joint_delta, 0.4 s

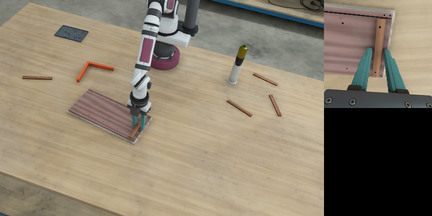R joints -5 50 88 -12 49 0, 457 46 789, -1 1 -100, 15 99 1, 25. Camera 1196 291 1781, -65 -14 -75, -31 95 9

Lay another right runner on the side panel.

R495487508495503499505
